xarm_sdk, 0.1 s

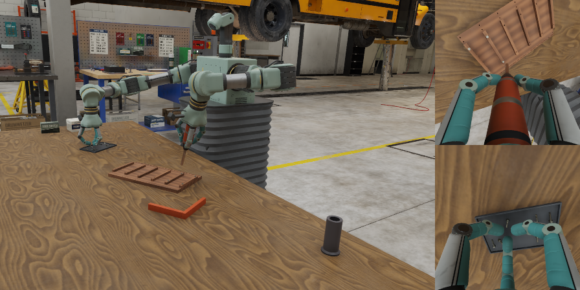R 618 -205 18, 0 0 -100, -98 17 0, 14, tips 0 -15 132, 13 8 133, -13 8 133. L 441 385 157, 0 -40 -92, 50 -79 35, 26, tips 0 21 145, 18 -10 145, -18 -11 145. Base. Camera 1074 1505 502, -54 -80 -27, -83 55 4
right.set_servo_cartesian([617.9, -205.1, 17.8, 179.9, -0.2, -99.9])
right.set_gripper_position(85)
right.move_thumb(0.0, -15.2, 132.4)
right.move_index(13.2, 7.7, 133.1)
right.move_middle(-12.5, 7.6, 132.6)
left.set_servo_cartesian([441.0, 385.2, 157.1, 159.3, 11.2, 27.9])
left.set_gripper_position(154)
left.move_thumb(0.0, 21.2, 145.2)
left.move_index(17.9, -10.1, 144.9)
left.move_middle(-18.0, -10.5, 144.9)
base.move(0.0, 0.0, 0.0)

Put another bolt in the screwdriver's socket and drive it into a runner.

right.set_servo_cartesian([618.7, -205.2, 3.4, 179.9, -0.3, -106.4])
right.set_gripper_position(88)
right.move_thumb(0.0, -15.2, 131.9)
right.move_index(13.8, 8.0, 133.5)
right.move_middle(-12.5, 7.4, 132.1)
left.set_servo_cartesian([441.0, 385.3, 158.1, 159.3, 11.2, 27.9])
left.set_gripper_position(67)
left.move_thumb(0.0, -4.9, 130.1)
left.move_index(-17.1, 10.9, 114.9)
left.move_middle(20.9, 5.6, 112.9)
